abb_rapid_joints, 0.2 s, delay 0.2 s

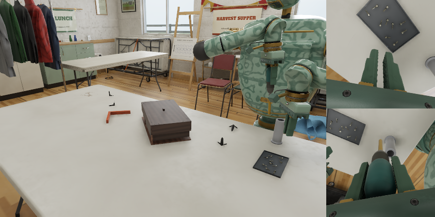R joints 90 5 -71 117 135 -130 28, 317 46 289, 2 13 -99, -78 -62 -9, 34. L joints 67 37 -64 109 114 -129 57, 455 167 150, 0 0 -100, -80 -60 0, 10. Torso joints 313. Base. Camera 1270 287 515, -70 -61 -36, -65 76 -1
T_ROB_R: MoveAbsJ [90.1,5.5,-71.0,117.3,134.7,-130.0,28.1], vmax, fine, tool0;
T_ROB_R: g_MoveTo 34.3;
T_ROB_L: MoveAbsJ [66.6,36.9,-63.8,108.6,114.4,-129.3,56.9], vmax, fine, tool0;
T_ROB_L: g_MoveTo 10.0;
Set_torso [313.2];
Set_base [0.0,0.0,0.0];

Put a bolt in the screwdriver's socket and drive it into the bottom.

T_ROB_R: MoveAbsJ [82.9,20.8,-60.7,120.7,132.3,-129.6,20.9], vmax, fine, tool0;
T_ROB_R: g_MoveTo 24.3;
T_ROB_L: MoveAbsJ [55.2,34.7,-61.4,111.3,103.8,-128.3,36.3], vmax, fine, tool0;
Set_torso [312.2];
Set_base [0.0,0.3,0.0];
